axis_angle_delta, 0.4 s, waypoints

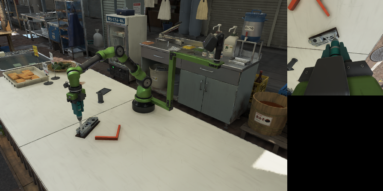R 503 -3 174, 0 0 -100, 95 31 0, 31. Camera 954 982 785, -62 -64 -45, -72 69 1

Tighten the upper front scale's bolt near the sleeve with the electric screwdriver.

position: 0.1 0.2 -0.2; rotation: -0.80 -0.59 -0.05 0.4; gripper: 0.0
